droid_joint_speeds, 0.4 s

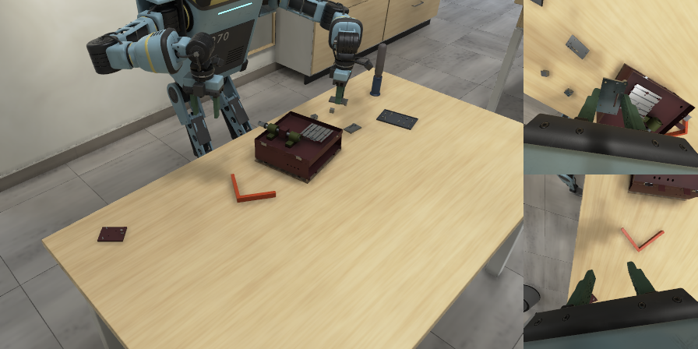R joints 112 71 -81 107 93 -100 97, 444 -402 1046, 0 0 -100, 87 48 0, 58. L joints 100 17 -77 69 -102 94 75, 588 100 955, -1 -3 -100, 43 -90 3, 38. Torso joints 457. Base. Camera 1431 -1144 1768, -55 55 -62, 71 71 0

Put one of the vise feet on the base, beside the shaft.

[0.00, 0.00, 0.00, 0.01, 0.00, 0.00, 0.00, 0.47, 0.00, 0.01, 0.00, 0.01, 0.00, 0.00, 0.01, 0.74, 0.000, -0.002, -0.127, 0.000]
